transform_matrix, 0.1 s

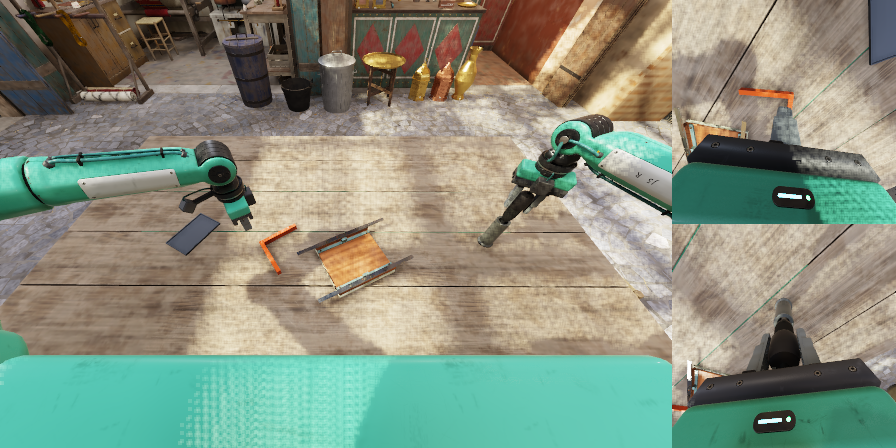R 563 -500 177, -2 1 -100, -50 -87 0, 37. L 521 244 144, 0 0 -100, 87 50 0, 0. Base. Head 0 52. Camera 130 -1 653, 61 0 -79, 0 -100 0
right matrix: 0.867 -0.498 -0.020 0.563 -0.498 -0.867 0.013 -0.500 -0.024 -0.001 -1.000 0.177; gripper: 0.037
left matrix: -0.499 0.866 0.000 0.521 0.866 0.499 -0.003 0.244 -0.003 -0.002 -1.000 0.144; gripper: 0.000
base: 0.000 0.000 0.000
head: 0.000 0.908

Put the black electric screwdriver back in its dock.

right matrix: 0.863 -0.506 -0.013 0.562 -0.506 -0.863 0.005 -0.498 -0.013 0.002 -1.000 0.172; gripper: 0.028
head: 0.002 0.908
